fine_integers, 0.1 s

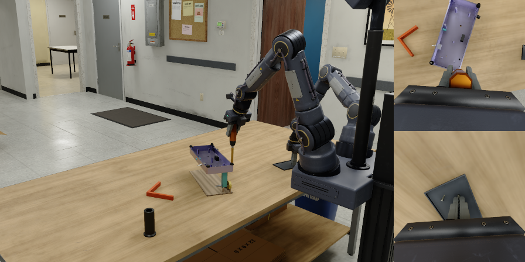R 455 -307 15, 0 0 -100, -83 55 0, 2. L 465 211 292, 41 -11 -91, -25 -97 0, 29. Base. Camera -645 1482 793, 70 -66 -28, -69 -73 1
45506,-30738,1502,-14844,27663,31,180,46465,21094,29193,29894,-3774,6656,2900,0,0,0

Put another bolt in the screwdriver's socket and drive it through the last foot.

45511,-30736,1431,-14842,27666,43,279,46357,21026,28844,29838,-3734,6611,27,0,-2,-1
